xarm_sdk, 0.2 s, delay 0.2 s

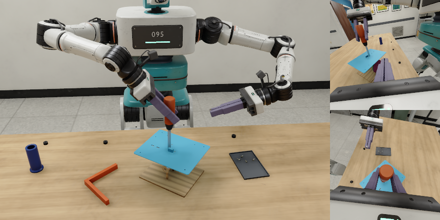R 520 29 1001, 0 65 -76, 100 0 0, 37. L 410 188 943, 0 -95 -31, -100 0 0, 2. Base. Camera 1356 -65 1503, -87 7 -50, 8 100 0
right.set_servo_cartesian([519.8, 28.9, 1001.3, 179.8, -40.4, 89.9])
right.set_gripper_position(246)
left.set_servo_cartesian([410.0, 187.8, 943.5, 179.6, -71.9, -89.9])
left.set_gripper_position(11)
base.move(0.0, 0.0, 0.0)

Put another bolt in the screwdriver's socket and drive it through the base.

right.set_servo_cartesian([519.8, 28.9, 992.6, 180.0, -40.1, 89.9])
right.set_gripper_position(184)
left.set_servo_cartesian([410.8, 187.9, 942.9, 179.4, -71.9, -89.7])
left.set_gripper_position(0)
